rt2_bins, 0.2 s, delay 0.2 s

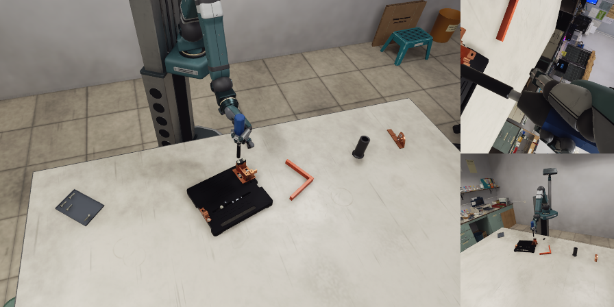R 392 -495 211, -4 -92 -40, 100 -5 0, 0, tips 67 95 79, 21 32 80, 5 27 67. Base. Camera 589 -1201 1047, -18 62 -76, 96 29 0

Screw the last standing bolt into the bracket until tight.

0 128 118 127 127 128 125 255 128 128 128 128 128 128 128 128 128 128 128 128
